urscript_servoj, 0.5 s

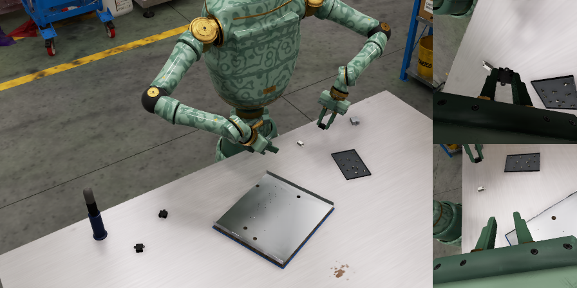R joints 60 62 -69 105 -87 66 -82, 440 -189 159, -1 72 -70, 100 0 -1, 31. L joints 59 50 -82 120 -131 71 -13, 361 110 78, -2 -44 -90, 87 44 -23, 26. Torso joints 327. Base. Camera 1616 -1015 1380, -68 35 -64, 50 86 -5
servoj([1.0544, 1.0793, -1.2041, 1.8319, -1.5144, 1.1560, -1.4330]) # right
rq_move(182) # right
servoj([1.0315, 0.8663, -1.4239, 2.0956, -2.2792, 1.2370, -0.2341]) # left
rq_move(196) # left
set_torso([0.327])
set_base([0.000, 0.000, 0.0000])

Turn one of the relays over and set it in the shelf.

servoj([0.6465, 0.7625, -0.9573, 1.5280, -0.9214, 1.1117, -2.1042]) # right
servoj([0.7422, 0.8293, -1.0962, 1.8571, -1.6053, 0.9004, -0.2830]) # left
rq_move(207) # left
